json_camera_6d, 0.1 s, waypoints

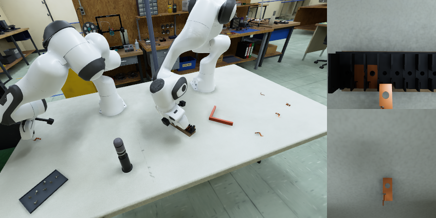R -727 135 837, -17 87 46, 48 49 -73, 14. L 59 75 826, 31 61 73, 68 40 -62, 0. Camera 1360, -7 -81 -59
{"right": {"position": [-0.727, 0.135, 0.837], "rotation": [0.862, -0.093, 0.497, 0.475, 0.487, -0.733], "gripper": 0.014}, "left": {"position": [0.059, 0.075, 0.826], "rotation": [0.670, -0.681, 0.294, 0.676, 0.397, -0.620], "gripper": 0.000}}

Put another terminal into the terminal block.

{"right": {"position": [-0.728, 0.135, 0.837], "rotation": [0.862, -0.095, 0.497, 0.475, 0.489, -0.731], "gripper": 0.014}, "left": {"position": [0.060, 0.079, 0.830], "rotation": [0.665, -0.689, 0.288, 0.676, 0.392, -0.624], "gripper": 0.000}}
